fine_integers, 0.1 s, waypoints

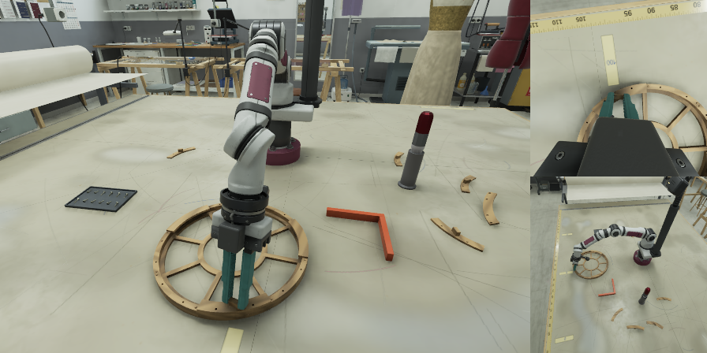R 613 32 40, 29 -6 -96, -22 -98 -1, 17. Camera 882 136 418, -85 -17 -49, -19 98 -1
61349,3240,4011,30603,-3446,4632,1663

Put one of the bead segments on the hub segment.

61253,3203,3645,30602,-3450,4606,25
